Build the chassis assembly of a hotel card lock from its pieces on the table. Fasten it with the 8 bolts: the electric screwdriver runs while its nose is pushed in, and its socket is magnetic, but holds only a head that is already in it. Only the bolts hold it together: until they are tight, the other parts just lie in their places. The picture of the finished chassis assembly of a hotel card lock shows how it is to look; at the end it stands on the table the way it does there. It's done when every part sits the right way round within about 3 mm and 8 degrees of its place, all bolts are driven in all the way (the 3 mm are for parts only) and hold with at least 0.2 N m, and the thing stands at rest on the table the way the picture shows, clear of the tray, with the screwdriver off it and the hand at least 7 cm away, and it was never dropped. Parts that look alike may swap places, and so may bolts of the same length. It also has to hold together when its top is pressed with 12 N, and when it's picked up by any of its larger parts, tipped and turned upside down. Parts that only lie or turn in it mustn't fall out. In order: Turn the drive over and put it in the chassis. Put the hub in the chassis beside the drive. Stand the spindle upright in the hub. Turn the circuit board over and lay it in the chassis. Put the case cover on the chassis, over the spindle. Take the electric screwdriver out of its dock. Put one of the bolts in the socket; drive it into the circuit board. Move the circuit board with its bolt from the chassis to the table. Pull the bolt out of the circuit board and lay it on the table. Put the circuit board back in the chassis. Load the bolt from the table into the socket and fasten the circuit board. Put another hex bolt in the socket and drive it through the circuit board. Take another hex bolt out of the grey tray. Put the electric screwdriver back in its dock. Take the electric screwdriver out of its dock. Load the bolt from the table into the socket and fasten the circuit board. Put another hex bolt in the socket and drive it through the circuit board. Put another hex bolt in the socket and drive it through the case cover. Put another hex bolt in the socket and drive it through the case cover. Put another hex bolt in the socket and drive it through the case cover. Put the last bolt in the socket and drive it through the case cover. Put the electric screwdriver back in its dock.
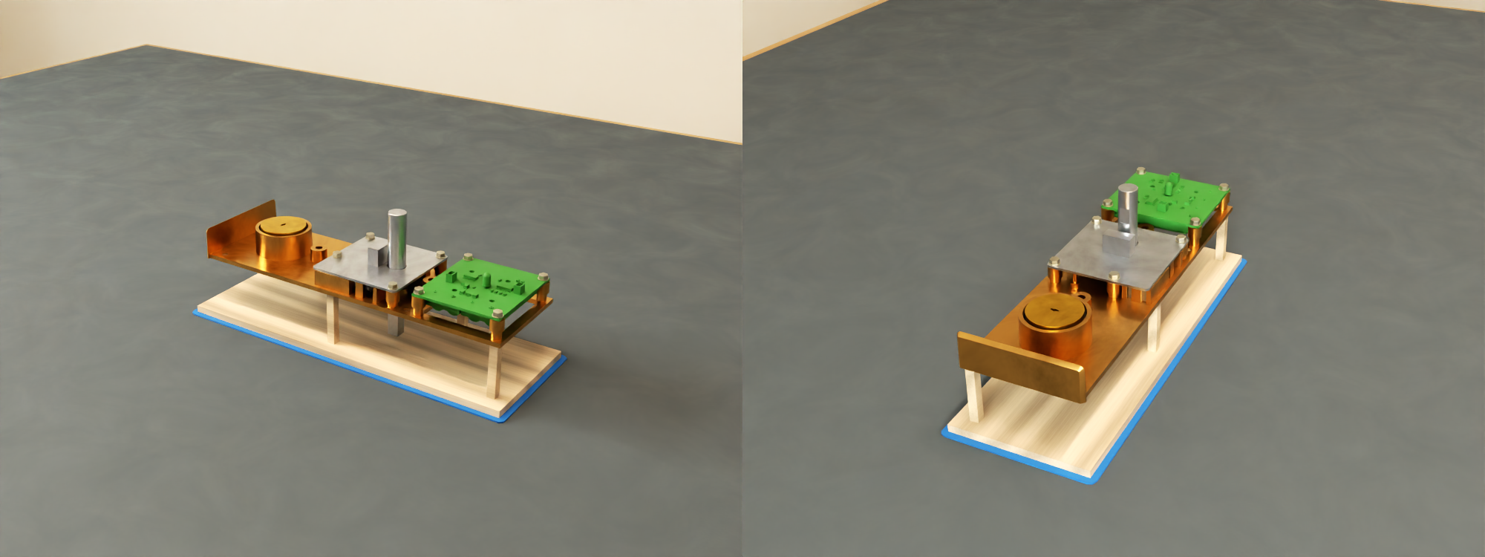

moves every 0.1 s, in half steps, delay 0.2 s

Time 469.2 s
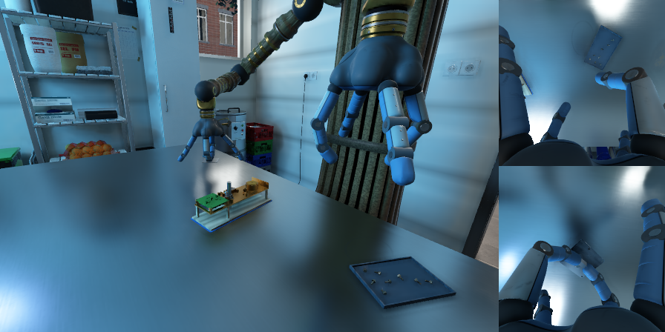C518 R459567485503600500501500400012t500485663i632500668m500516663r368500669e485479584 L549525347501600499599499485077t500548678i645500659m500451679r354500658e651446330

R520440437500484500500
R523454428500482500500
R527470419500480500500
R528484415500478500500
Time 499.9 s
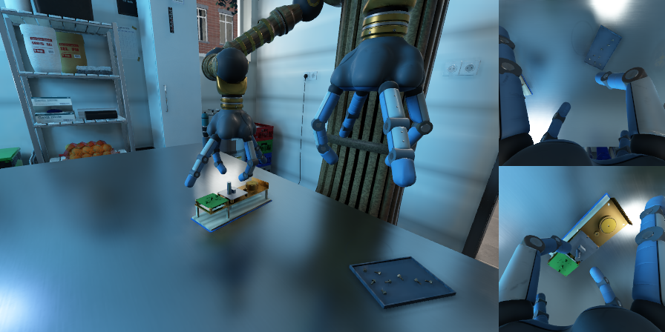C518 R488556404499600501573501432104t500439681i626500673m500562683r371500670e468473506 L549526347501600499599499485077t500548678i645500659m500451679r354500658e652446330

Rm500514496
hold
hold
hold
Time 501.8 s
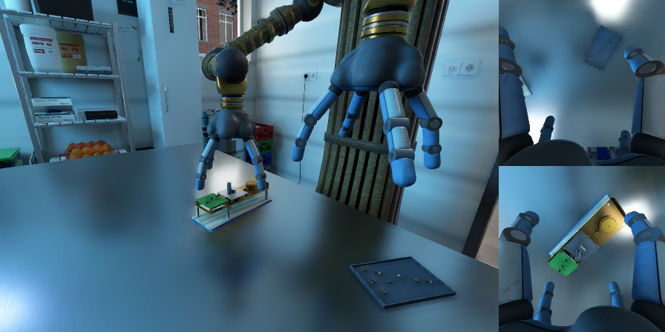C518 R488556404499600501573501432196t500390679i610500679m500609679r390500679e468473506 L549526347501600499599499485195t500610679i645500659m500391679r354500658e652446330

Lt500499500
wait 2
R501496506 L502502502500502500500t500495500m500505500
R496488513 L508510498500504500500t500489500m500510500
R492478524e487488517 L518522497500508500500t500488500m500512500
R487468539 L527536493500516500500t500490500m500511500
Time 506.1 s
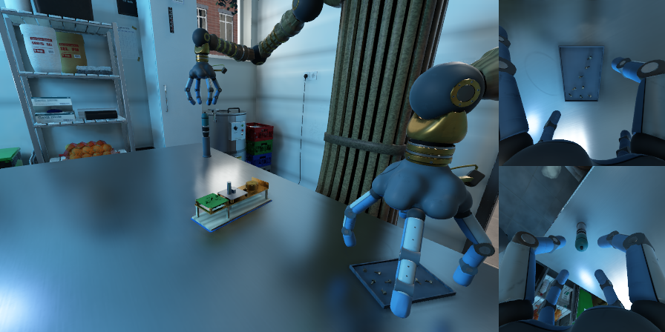C518 R442513549500600500417500444089t500446679i554500678m500554679r445500679e512450627 L570570338501600499584499445149t500585679i646500658m500416679r355500658e666458338

hold
hold
hold
hold
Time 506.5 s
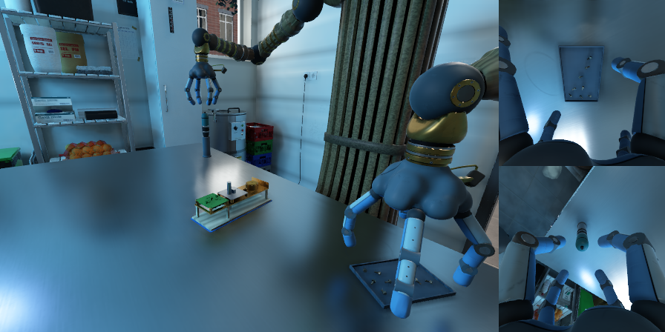C518 R442513549500600501417501444090t500445679i554500678m500555679r445500679e511450627 L570570338501600499584499445149t500585679i646500658m500416679r355500658e666458338

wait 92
R504508501
R504520501
R506536499
R506548499
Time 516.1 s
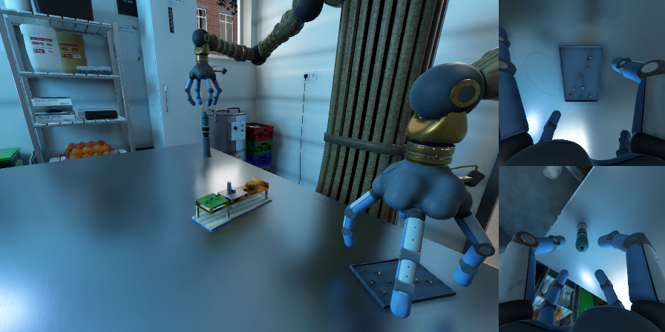C518 R442516549500600501417501444090t500445679i554500678m500555679r445500679e512451627 L570570338501600499584499445149t500585679i646500658m500416679r355500658e666458338

R504558501
R504564501
R504564501e509522492
R502562500e505514493
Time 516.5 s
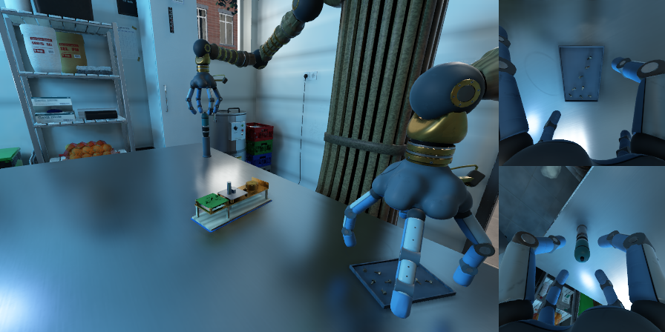C518 R443528549501600501417501444090t500445679i554500678m500555679r445500679e514458625 L570570338501600499584499445149t500585679i646500658m500416679r355500658e666458338

R502562502
R504564499e503520493
R504556499e494500499
R502546502e484482503
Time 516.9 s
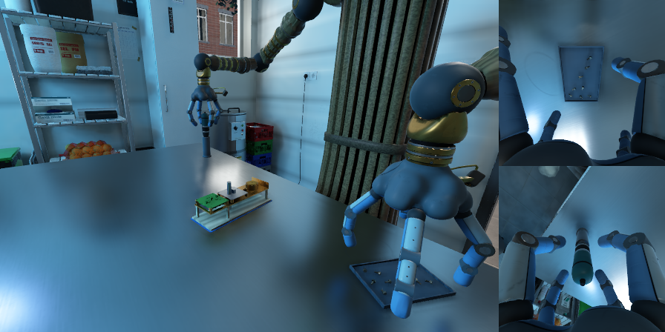C518 R443543549501600501417501444090t500445679i554500678m500555679r445500679e515462623 L570570338501600499584499445149t500585679i646500658m500416679r355500658e666458339

R502532502e482478503
R502520502e486482503
R502508500
R502502500
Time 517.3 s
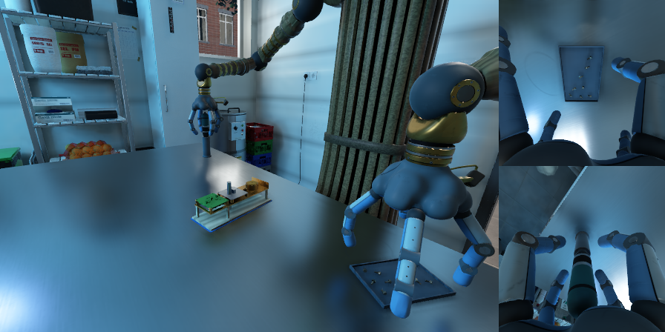C518 R443551549500600501417501444090t500445679i554500678m500555679r445500679e512458624 L570570338501600499584499445149t500585679i646500658m500416679r355500658e666458338

hold
hold
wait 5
R502502500e494494501
R502506500e488486500
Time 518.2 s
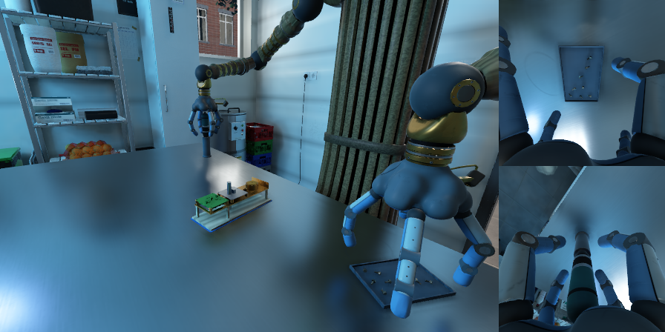C518 R443551549500600501417501444090t500445679i554500678m500555679r445500679e512458624 L570570338501600499584499445149t500585679i646500658m500416679r355500658e666458338

R502508502e486482501
R502508502e486480501
R502510500e484482499
R500510502e484482499
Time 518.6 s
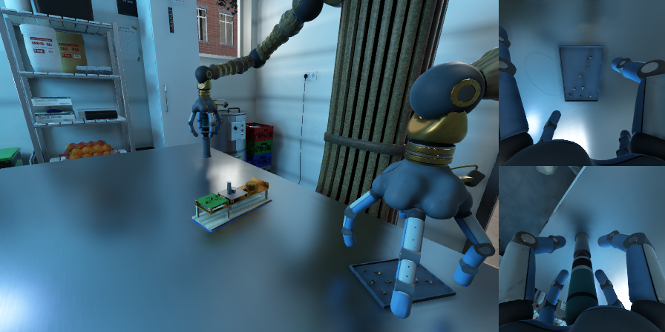C518 R443553549500600501417501444090t500445679i554500678m500555679r445500679e510454624 L570570338501600499584499445149t500585679i646500658m500416679r355500658e666458339

R500508502
R502498502e504510497
hold
hold
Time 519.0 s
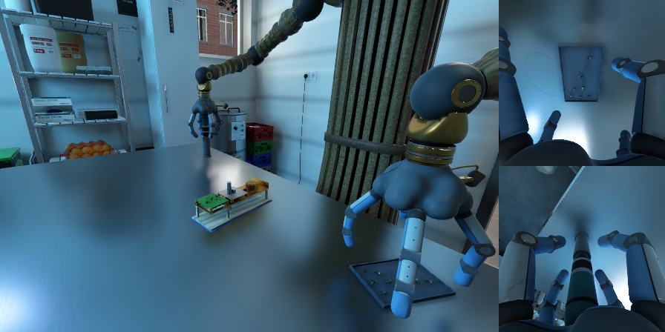C518 R443554549500600501417501444090t500445679i554500678m500555679r445500679e508452624 L570570338501600499584499445149t500585679i646500658m500416679r355500658e666458338

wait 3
R502500500
hold
hold
Rt500501500m500498500r501500500
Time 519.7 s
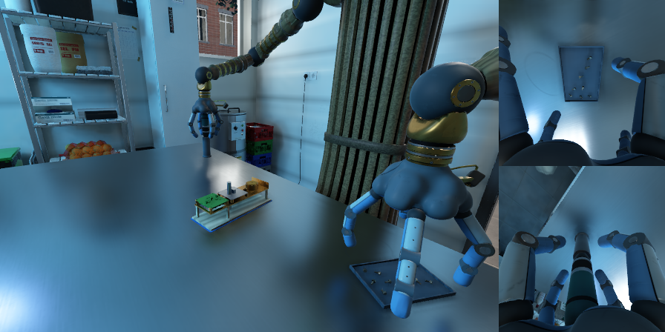C518 R443554549500600501417501444090t500445679i554500678m500555679r445500679e509453624 L570570338501600499584499445149t500585679i646500658m500416679r355500658e666458339

R502500502t500506500i494500500m500493500r507500500
Rt500512500i489500500m500488500r512500500
Rt500512500i489500500m500488500r512500500
Rt500512500i489500500m500487500r512500500
Rt500512500i489500500m500487500r512500500
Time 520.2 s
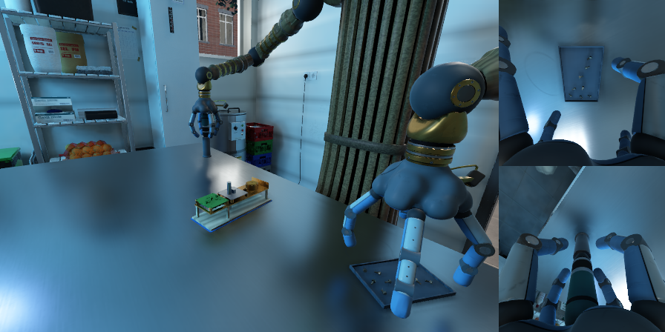C518 R443554549500600501417501444069t500456679i545500679m500544679r455500679e509453624 L570570338501600499584499445149t500585679i646500658m500416679r355500658e666458338

Rt500511500i489500500m500489500r512500500
Rt500505500i490500500m500494499r506500499
Rt500503500i495500500m500496499r505500499
Ri499500499m500497499
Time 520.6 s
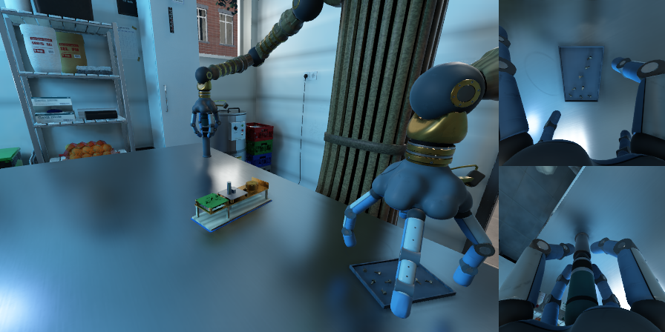C518 R443554549500600501417501444043t500469679i533500679m500532679r468500679e509453624 L570570338501600499584499445149t500585679i646500658m500416679r355500658e666458338

Rt500505498i495500497m500492497r507500497
Rt500513494i483500492m500481492r518500492
Rt500522488i471500483m500469482r531500482
Rt500524485i466500478m500462474r537500475
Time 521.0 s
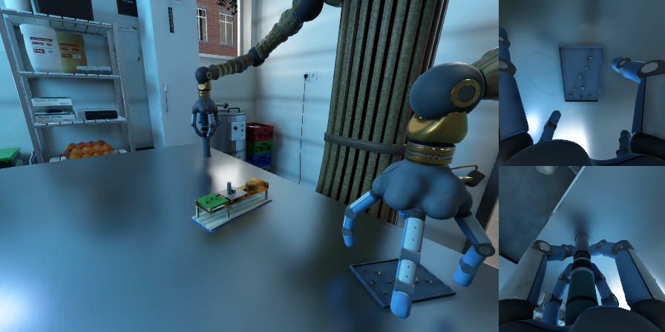C518 R443554549500600501417501444031t500475676i525500675m500526677r474500676e509453624 L570570338501600499584499445149t500585679i646500658m500416679r355500658e666458338

Ri469500479m499463474
Rr535501476
hold
hold
hold
hold
Ri470501480
Rr535502476
hold
hold
hold
hold
Rm498463474
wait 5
Rt500521487
hold
Rr535503476
hold
hold
hold
Ri471501481
hold
hold
Rm498463473
hold
Rr535503475
hold
hold
Lt500496500m500503500
R502492502e492488502 L502500500500498500500t500491500m500508500
R502486502e486472503 L504500499500494500500t500488500m500512500
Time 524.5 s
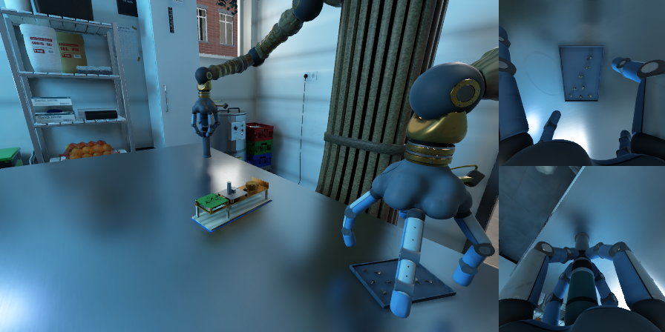C518 R443554549500600501417501444027t500478675i523500674m501525677r476500676e509453624 L570570338501600499584499445149t500585679i646500658m500416679r355500658e666458339

R502472500m497462473e481456506 L506500499500490500500m500512500
R502456500 L506502499500484500500t500495500m500512500
R502442500e492462510 L504504501500480500500t500497500m500512500
R502428502 L506502499500480500500t500494500m500512500
